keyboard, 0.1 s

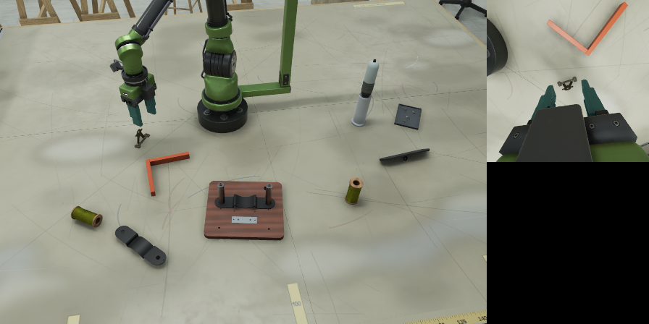R -292 759 927, 1 100 -1, -49 0 -87, 52. Camera 1652, 0 72 70, 100 0 0

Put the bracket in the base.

> a11 f15 w8 q2
